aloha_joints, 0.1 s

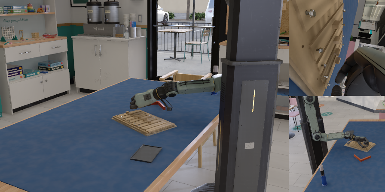R joints -85 -5 90 -47 -30 -16, 245 510 42, 80 28 -53, -33 94 0, 0, tips 22 43 128, 25 70 131, 8 52 89, -13 49 80. Torso joints 705. Base. Camera -1552 682 637, 95 -12 -28, -12 -99 -1
[-1.479, -0.095, 1.567, -0.817, -0.518, -0.276, 0.00, 0.022, 0.043, 0.128, 0.025, 0.070, 0.131, 0.008, 0.052, 0.089, -0.013, 0.049, 0.080, 0.705, 0.000, 0.000, 0.000]

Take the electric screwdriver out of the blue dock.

[-1.482, -0.098, 1.586, -0.798, -0.534, -0.297, 0.00, 0.022, 0.043, 0.128, 0.024, 0.070, 0.131, 0.008, 0.052, 0.089, -0.013, 0.049, 0.079, 0.705, 0.000, 0.000, 0.000]
